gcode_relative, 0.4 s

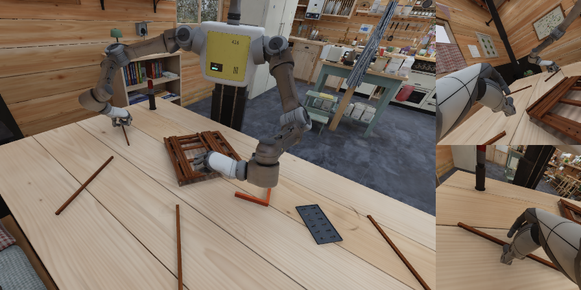R 396 -481 23, -19 -20 -96, -72 70 0, 9, tips 17 33 122, 19 69 124, 7 47 80, -11 43 71. L 680 78 135, -13 -68 -72, -20 73 -65, 0, tips 18 -39 122, 19 -63 124, 6 -47 80, -11 -44 71. Base. Camera 1174 251 605, -80 -19 -57, -29 95 9

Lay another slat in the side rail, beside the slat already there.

T1 G91 G1 X-2.1 Y4.5 Z-2.9 A1.5 B-1.7 C0.0 S14.0
T1 M100 (thumb) -1.2 -3.2 0.0
T1 M100 (index) -1.2 3.4 0.0
T2 G91 G1 X0.0 Y0.0 Z0.0 A0.0 B0.0 C0.0 S0.0
